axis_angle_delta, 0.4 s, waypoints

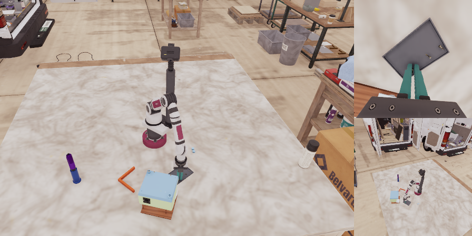R 177 337 15, -1 -1 -100, -58 81 0, 6. Camera 1042 869 1292, -65 -43 -63, -57 82 3

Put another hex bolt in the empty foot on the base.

position: 0.2 0.3 2.4; rotation: -0.35 -0.07 0.93 4.1; gripper: 0.0
